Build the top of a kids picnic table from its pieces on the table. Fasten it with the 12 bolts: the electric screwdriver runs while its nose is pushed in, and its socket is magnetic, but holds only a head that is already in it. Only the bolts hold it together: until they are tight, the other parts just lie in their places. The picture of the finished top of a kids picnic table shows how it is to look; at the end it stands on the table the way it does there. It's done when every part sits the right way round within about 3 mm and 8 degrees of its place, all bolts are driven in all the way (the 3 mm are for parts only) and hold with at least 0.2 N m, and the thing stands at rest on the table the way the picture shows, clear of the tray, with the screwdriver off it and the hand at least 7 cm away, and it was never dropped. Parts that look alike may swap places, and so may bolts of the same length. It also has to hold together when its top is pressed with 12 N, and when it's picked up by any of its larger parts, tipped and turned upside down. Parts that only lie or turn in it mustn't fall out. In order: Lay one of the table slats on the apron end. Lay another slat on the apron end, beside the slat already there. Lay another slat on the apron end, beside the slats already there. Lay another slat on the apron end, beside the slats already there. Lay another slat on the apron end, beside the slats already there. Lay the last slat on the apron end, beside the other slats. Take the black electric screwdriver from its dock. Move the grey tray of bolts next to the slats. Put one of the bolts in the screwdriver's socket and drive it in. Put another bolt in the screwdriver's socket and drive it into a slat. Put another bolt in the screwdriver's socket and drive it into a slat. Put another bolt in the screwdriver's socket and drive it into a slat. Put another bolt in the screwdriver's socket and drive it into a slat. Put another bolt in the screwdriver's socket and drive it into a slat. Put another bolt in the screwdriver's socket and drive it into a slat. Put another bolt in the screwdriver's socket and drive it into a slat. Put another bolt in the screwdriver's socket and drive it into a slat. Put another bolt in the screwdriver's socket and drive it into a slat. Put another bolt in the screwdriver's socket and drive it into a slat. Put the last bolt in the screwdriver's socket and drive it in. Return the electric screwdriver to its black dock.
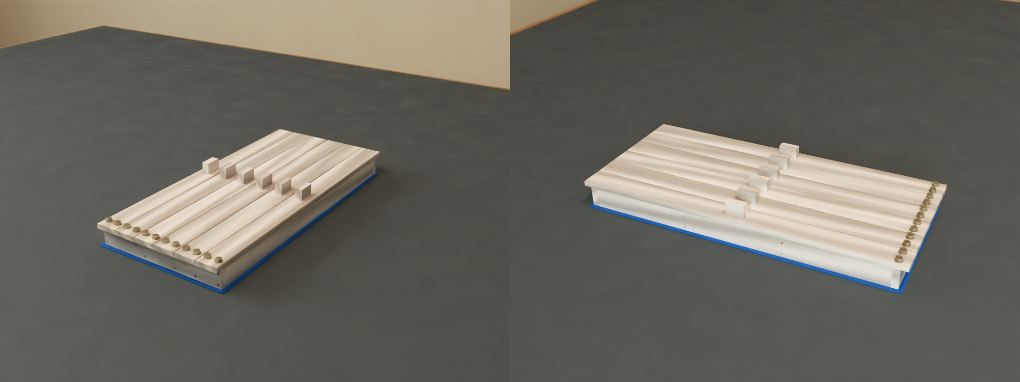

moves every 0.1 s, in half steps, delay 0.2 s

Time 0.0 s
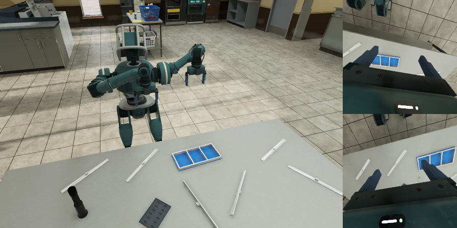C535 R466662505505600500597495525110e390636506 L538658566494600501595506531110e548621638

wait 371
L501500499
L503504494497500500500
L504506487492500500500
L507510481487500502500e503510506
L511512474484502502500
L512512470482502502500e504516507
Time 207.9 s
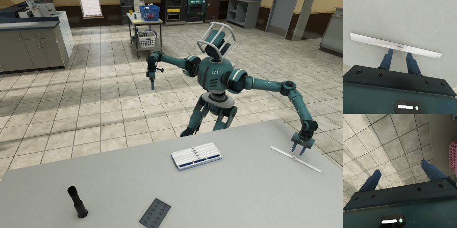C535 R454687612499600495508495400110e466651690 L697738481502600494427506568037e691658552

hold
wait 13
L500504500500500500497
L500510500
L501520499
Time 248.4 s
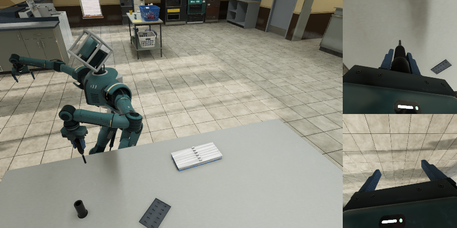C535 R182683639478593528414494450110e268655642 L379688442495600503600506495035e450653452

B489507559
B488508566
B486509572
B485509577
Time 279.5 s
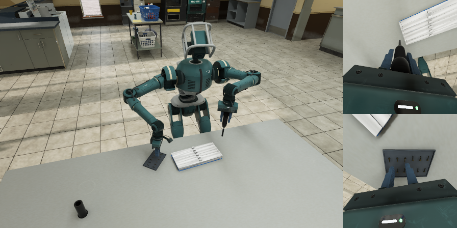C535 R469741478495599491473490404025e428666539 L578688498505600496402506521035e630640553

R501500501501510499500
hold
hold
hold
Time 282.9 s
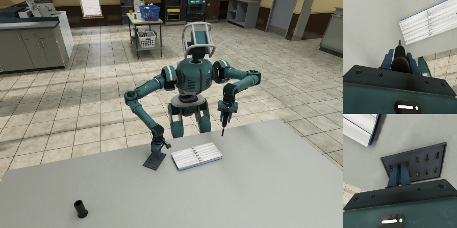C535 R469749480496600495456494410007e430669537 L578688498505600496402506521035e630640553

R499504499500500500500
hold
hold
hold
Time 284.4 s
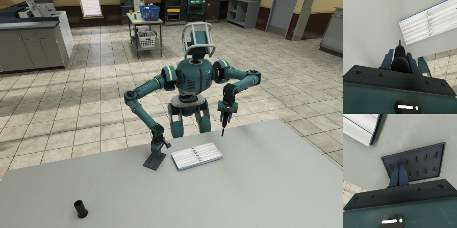C535 R469747480497600496456495410002e430669538 L578688498505600496402506521035e630640553

R567474508506484470500
R589480510507480457500
R606482513509476450500
R615480512507474446500
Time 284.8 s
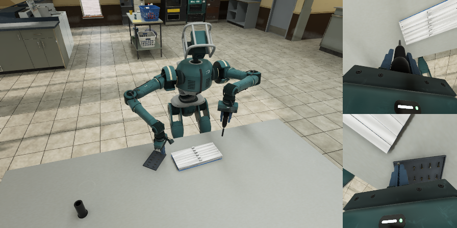C535 R480742481513599500464504407002e430668538 L578688498505600496402506521035e630640553

R619480514504476443500
R619480514501478443500e524528484
R616480514498478443500
R614478514497480442500
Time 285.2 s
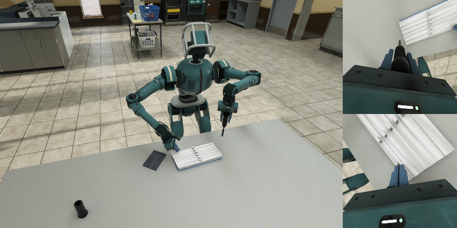C535 R506741483549586510486519403002e434673535 L578688498505600496402506521035e630640553

R611476514496482441500
R611476514494484439500
R609476513493486441500 L494498500
R609476513491488442500 L487500499
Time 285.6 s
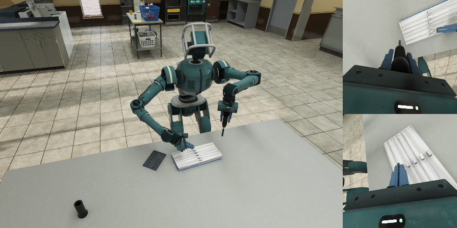C535 R532737485579559518509518402002e441682532 L578688498505600496402506521035e630640553

R601476513492492448500 L479500496
R592480513492496456500 L472502495
R577486512495498470500 L469502495
R560494513497498483500 L469500495
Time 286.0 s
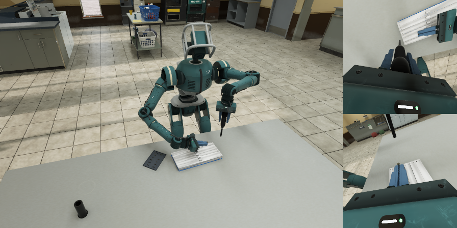C535 R557733488594525522521506403002e453696531 L575688497505600496402506521035e628640552

R540496510 L476500496
R523500508e513498495 L484500499
R510500504
hold
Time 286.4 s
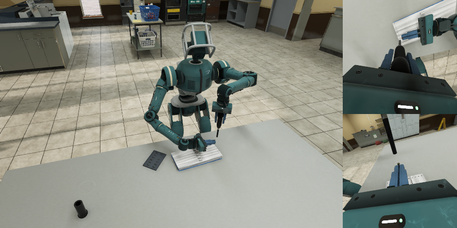C535 R569731490596515523523501403002e463703531 L569689497505600496402506521035e623640550

R500500500 L500498500
hold
hold
hold
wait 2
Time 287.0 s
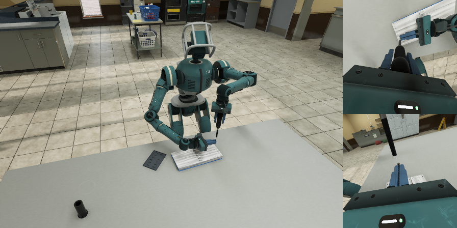C535 R570731490596515523523501403002e463702530 L569688497505600496402506521035e623640549

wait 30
L499504499
L497508497
L497514494
L497518494
L497518497
R500498500 L497514500
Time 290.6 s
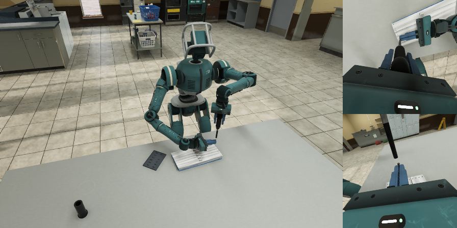C535 R570731490596515523523501403002e463702530 L569690496505600496402506521035e622641549

L499512501
L499510501
L499512501
L500514503
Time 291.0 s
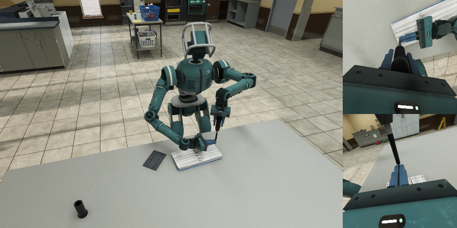C535 R570731490596516523523501403002e463702530 L568694495505600496402506521035e622643549

L500516503
L500516503
L499514501
hold
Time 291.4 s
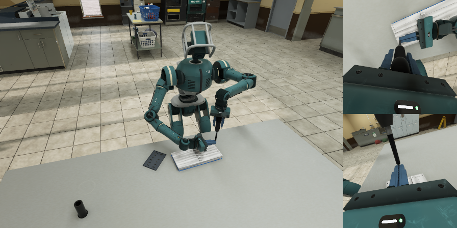C535 R569732490596517523523502403002e463702530 L568695496505600495402506521035e622643549

L501502501
L501496501
L501494499
L500496500
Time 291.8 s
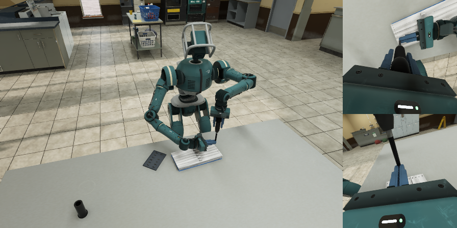C535 R569731490596516523523501403002e463702530 L568696496505600495402506521035e622644549

hold
hold
hold
hold
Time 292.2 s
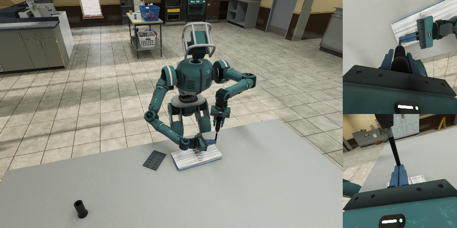C535 R570731490596516523523501403001e463702530 L568695495505600496402506521035e622643549

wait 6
L500500500
hold
R500500500500500500514
R500500500500500500508
hold
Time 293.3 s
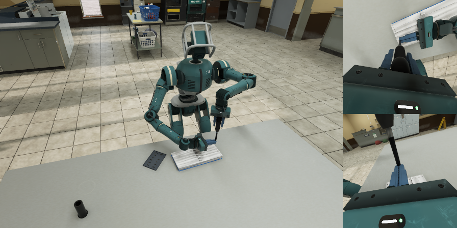C535 R570731490596516523523501403001e463702530 L568695495505600496402506521035e622643549

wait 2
L500496500
L500492500
L500488500
R497500500 L499484501
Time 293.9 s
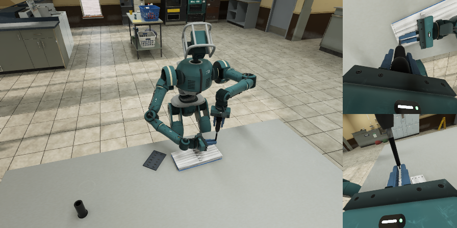C535 R570731490596516523523501403008e463702530 L568695495505600496402506521035e622643549

R491500497 L499484507
R483500495 L499492518
R469502492 L497506533
R459502491499500504500 L496522545
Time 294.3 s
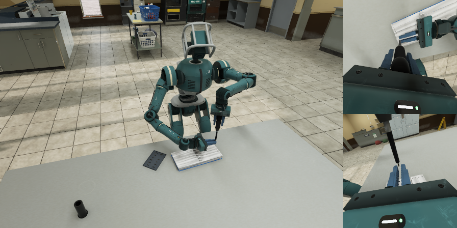C535 R569731490596516523523501403008e463702530 L568692496505600496402506521035e622642549

R452506493496500513500 L493538554
R452510501492500526492 L496546551
R454516511488500541500 L495546540
R457518517484500554500 L496538524
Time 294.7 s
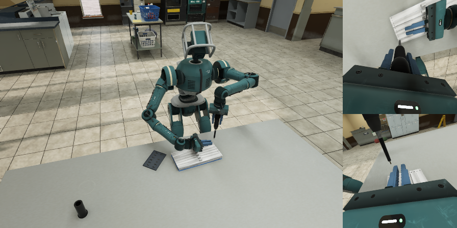C535 R561731488595520523523501403008e458700531 L567697505505600495402506521035e627643551

R457520520482500560500 L497528511
R457522520482500560500 L500516503
R459526519486500556500
R465530514487500546500 L500500500
